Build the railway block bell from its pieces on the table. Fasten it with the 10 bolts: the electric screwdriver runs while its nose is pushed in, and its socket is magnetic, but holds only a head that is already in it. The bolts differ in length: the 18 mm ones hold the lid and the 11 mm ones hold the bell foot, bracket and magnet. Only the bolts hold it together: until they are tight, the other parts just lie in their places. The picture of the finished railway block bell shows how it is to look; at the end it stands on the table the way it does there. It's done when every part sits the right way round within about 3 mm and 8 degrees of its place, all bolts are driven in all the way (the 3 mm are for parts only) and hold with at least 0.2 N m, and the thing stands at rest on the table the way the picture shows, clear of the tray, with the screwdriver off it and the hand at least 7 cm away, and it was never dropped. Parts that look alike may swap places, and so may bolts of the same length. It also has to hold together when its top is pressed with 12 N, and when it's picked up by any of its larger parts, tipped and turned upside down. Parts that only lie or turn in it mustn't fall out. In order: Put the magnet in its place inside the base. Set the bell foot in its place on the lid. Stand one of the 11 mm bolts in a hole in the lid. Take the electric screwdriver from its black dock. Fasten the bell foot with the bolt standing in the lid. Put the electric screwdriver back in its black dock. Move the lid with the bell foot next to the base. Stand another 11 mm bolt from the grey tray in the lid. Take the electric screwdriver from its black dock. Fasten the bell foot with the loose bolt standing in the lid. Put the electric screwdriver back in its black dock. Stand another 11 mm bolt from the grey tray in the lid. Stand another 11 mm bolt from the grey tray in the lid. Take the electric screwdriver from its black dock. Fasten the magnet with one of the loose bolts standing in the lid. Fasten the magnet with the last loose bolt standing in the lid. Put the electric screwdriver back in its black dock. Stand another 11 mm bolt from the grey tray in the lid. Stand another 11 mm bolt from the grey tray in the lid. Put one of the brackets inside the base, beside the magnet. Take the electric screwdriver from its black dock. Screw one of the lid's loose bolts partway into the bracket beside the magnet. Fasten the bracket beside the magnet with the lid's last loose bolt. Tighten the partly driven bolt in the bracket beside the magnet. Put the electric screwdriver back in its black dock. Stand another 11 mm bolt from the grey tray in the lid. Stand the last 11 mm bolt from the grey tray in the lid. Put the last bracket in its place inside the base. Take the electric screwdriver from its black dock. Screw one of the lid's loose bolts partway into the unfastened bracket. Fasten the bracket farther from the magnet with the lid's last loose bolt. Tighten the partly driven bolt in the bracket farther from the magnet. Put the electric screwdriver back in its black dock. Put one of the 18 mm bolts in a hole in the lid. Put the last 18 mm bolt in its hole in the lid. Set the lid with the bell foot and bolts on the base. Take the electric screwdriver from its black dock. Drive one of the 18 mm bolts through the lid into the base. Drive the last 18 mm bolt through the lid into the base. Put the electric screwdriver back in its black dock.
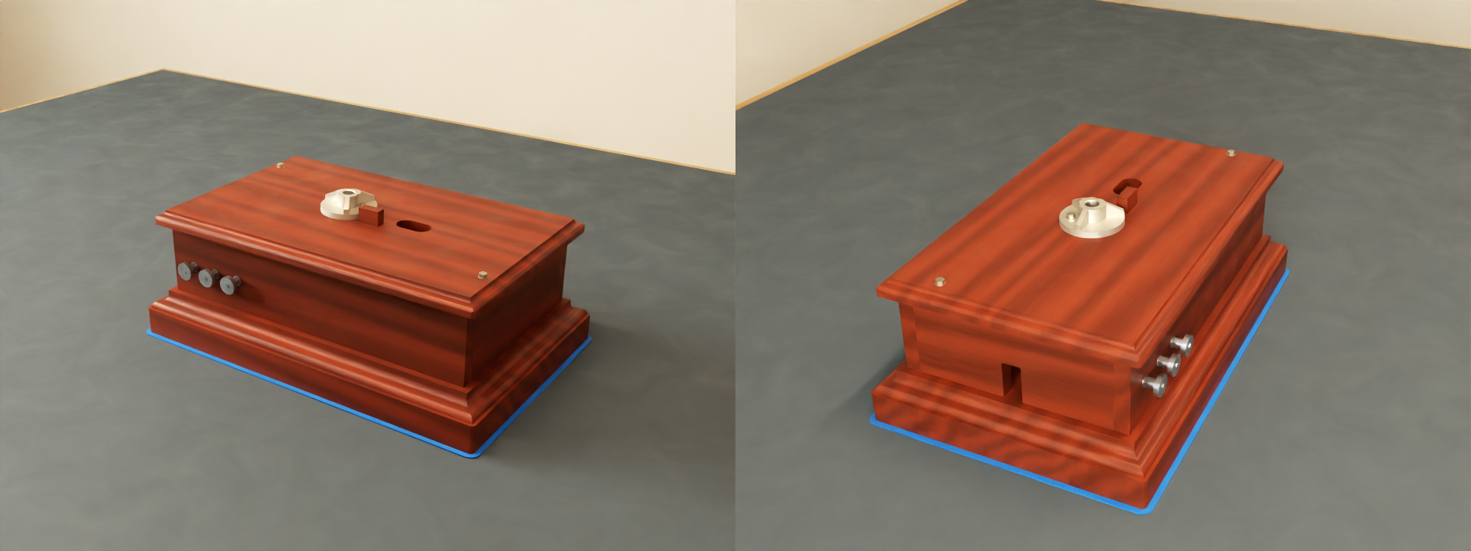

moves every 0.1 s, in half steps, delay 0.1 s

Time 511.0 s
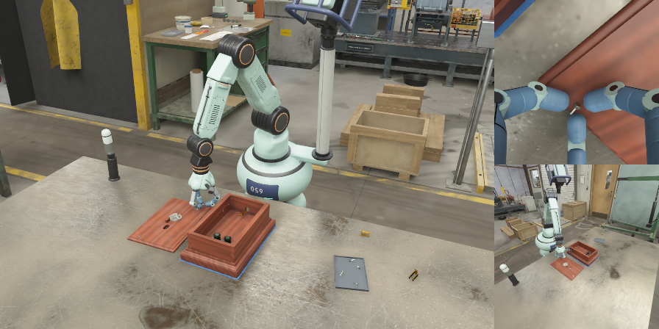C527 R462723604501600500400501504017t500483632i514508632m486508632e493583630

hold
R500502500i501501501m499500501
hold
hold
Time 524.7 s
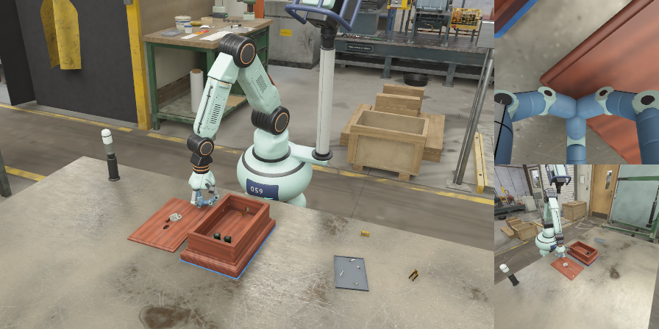C527 R463722604501600501400500504004t500489631i508505631m492505631e494582630

R500506500
R500510500
R500510500
R500510500
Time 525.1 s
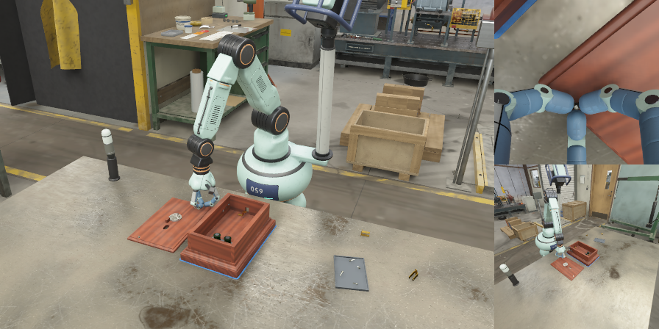C527 R462723604500600501400500504007t500488632i510506632m490506632e493583630

hold
R500508500
R500506500i501501501
Rt500500502i501501502
Ri502501502m499501502
Rt500499502
R500506500
Ri502501502
hold
Rm499501502
Rt500498502i502501503
hold
Rt500504501i497498501m504498501
R500506500i496498501
Rt500505500i496497500m504498500
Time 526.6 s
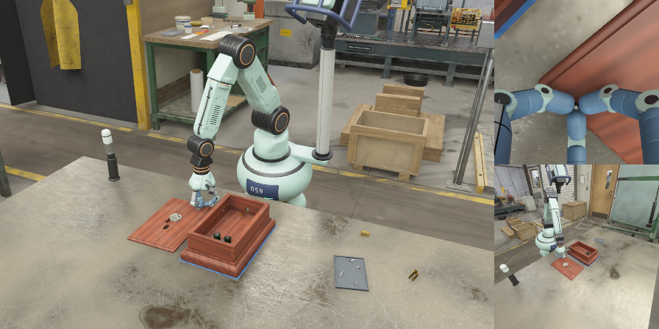C527 R462723604500600501400500504002t500491633i508505633m492505633e493583630

R500506500t500500499i499499499m501499499
Rt500504497i494496495m506496495
Rt500507494i489494491m511494491
Rt500510493i487493489m514493489
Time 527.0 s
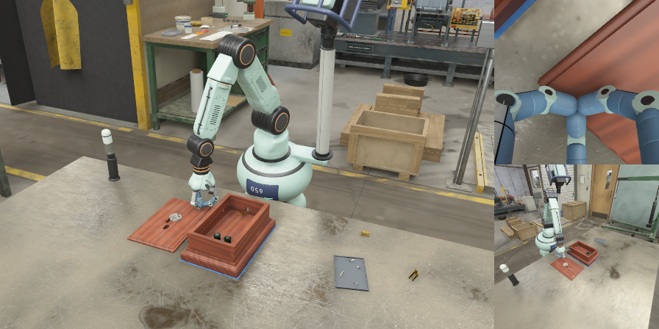C527 R462723604500600501400500504001t500492632i507504632m493504632e493583630

hold
Rt500509494
Rt500509494i487492490
hold
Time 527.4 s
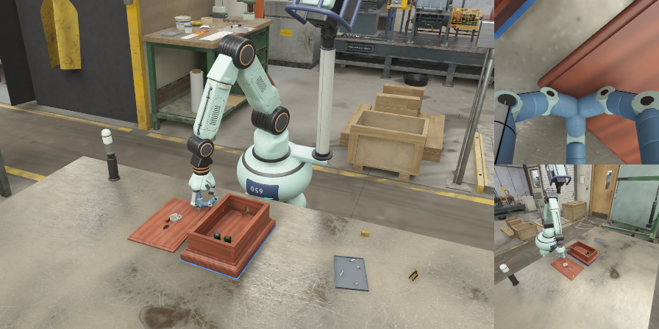C527 R462723604500600501400500504000t500494631i506504630m495502631e493583629

Ri489493492m511495492
hold
Rt500506496i491494494m509496494
Rt500505497i493495495m507497495
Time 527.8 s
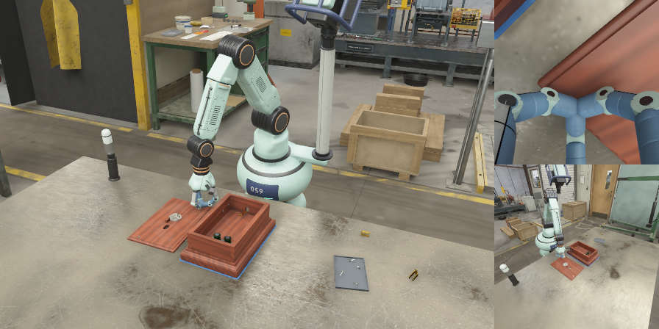C527 R462723604500600501400500504000t500494631i506504631m495502631e493583629

Rt500503498i495496497m505499497
Rt500502499i497497499m503500499
Ri498497499m502500499
Rt500502499
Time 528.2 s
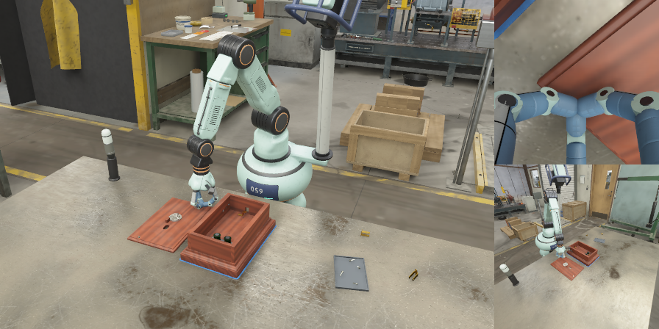C527 R462723604500600501400500504000t500493632i506504631m495503631e493583630

hold
hold
hold
hold
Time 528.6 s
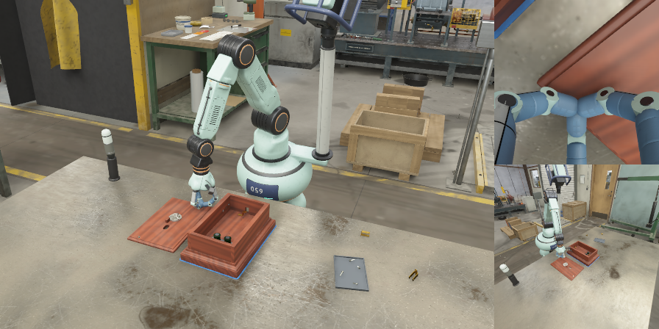C527 R462723604500600501400500504000t500493632i506505631m494503631e493583630

Rm502498499
Rm502498498
hold
Ri499496499
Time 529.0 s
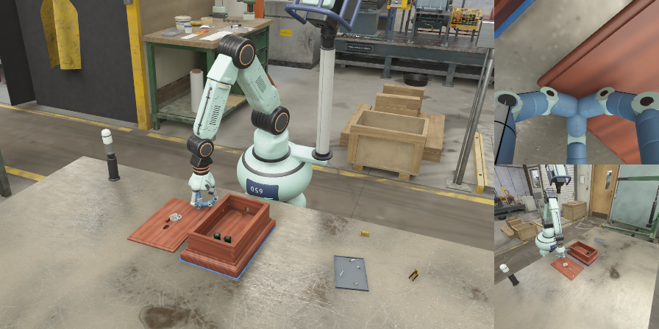C527 R462723604500600501400500504000t500493632i506505631m494503631e493583630

hold
hold
Rt500502498
hold
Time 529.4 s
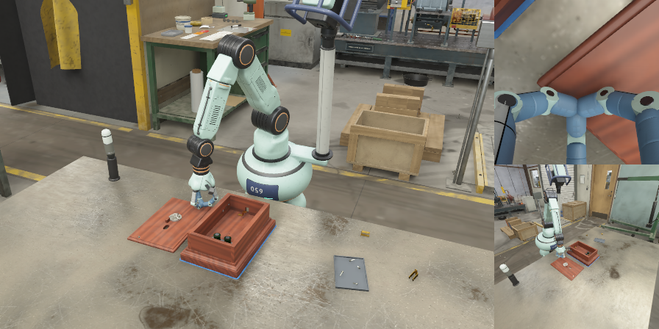C527 R462723604500600501400500504000t500493632i506504631m494503631e493583630

hold
hold
Rm502499499
hold
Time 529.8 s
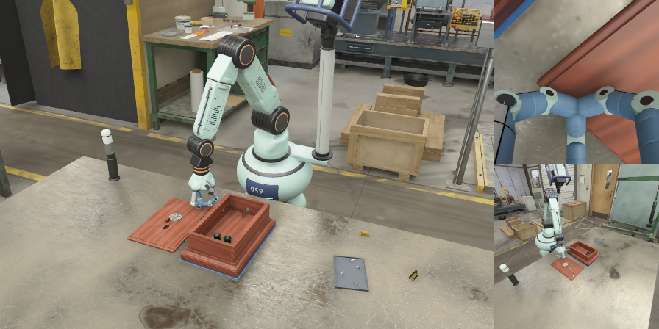C527 R462723604500600501400500504000t500493631i506504631m494503631e493583630

hold
hold
Rm502498499
hold
